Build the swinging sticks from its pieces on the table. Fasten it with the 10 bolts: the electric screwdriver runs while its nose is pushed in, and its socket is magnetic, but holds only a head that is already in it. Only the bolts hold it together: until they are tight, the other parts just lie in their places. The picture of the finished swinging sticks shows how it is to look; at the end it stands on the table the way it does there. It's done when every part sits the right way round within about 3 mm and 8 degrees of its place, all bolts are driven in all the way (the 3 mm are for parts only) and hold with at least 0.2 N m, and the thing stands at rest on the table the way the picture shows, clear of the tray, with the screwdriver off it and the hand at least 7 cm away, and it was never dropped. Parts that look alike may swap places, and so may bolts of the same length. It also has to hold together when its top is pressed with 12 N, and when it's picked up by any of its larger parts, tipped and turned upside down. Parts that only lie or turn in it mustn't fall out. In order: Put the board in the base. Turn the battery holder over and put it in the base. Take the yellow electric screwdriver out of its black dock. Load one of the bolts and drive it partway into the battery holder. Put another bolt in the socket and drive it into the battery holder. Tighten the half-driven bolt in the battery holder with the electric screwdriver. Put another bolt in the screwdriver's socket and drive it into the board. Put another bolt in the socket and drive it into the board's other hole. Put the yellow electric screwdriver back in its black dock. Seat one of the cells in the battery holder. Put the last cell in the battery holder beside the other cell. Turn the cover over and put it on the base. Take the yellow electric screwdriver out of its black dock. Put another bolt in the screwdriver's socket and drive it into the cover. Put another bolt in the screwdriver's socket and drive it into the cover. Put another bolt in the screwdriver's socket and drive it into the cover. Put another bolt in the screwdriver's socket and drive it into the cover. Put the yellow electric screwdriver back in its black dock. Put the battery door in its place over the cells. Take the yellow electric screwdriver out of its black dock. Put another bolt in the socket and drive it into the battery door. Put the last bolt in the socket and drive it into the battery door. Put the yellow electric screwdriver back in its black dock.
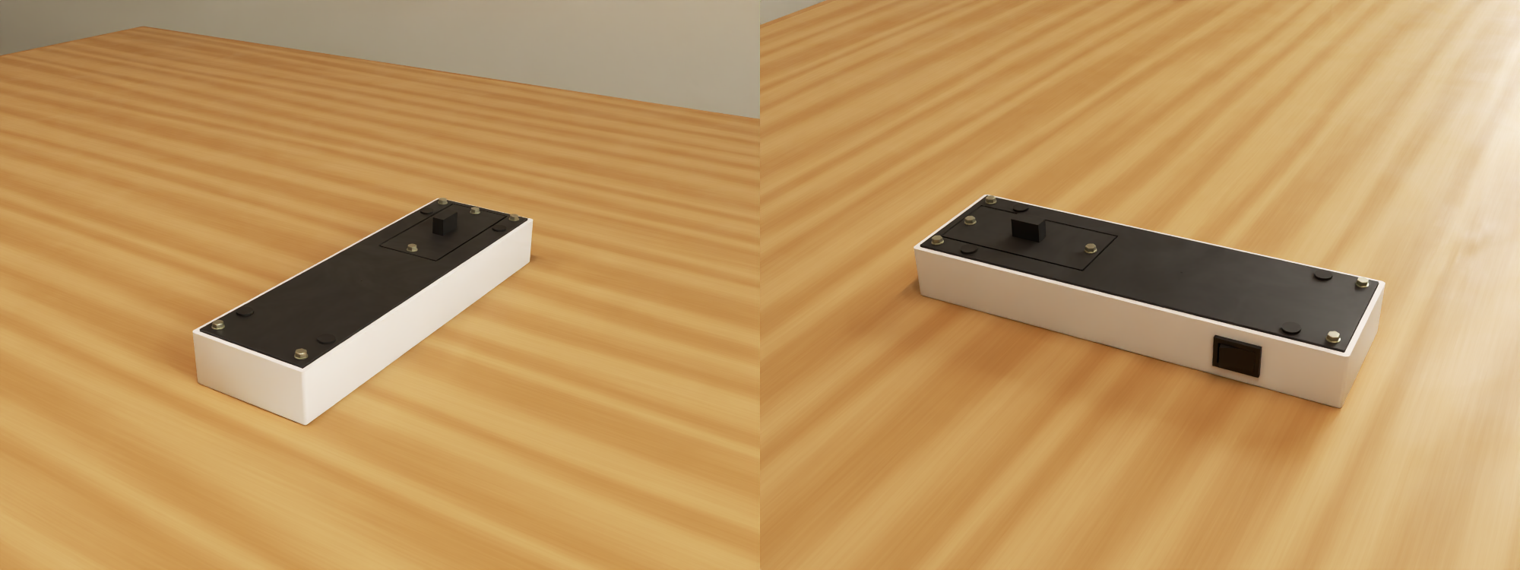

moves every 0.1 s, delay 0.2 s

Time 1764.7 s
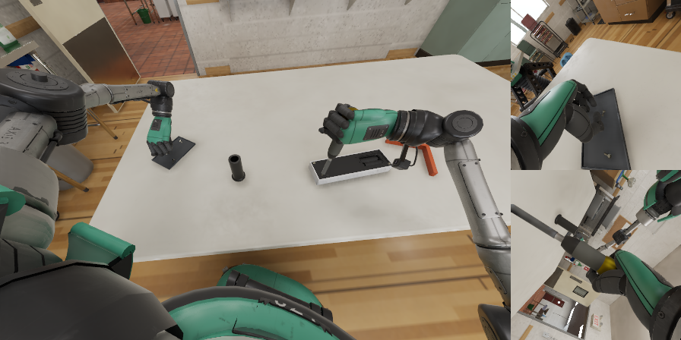C555 R538568337449514585415503448000t536566601i520536571m505535569r491532563l478532559e592586233 L407618359499600496523504597004t518467606i518439607m506457574r490459566l478461560e412537310 E520546

hold
hold
Rr499512491
hold
Rt498504498
hold
Rm501510488
hold
hold
hold
Rm500510488
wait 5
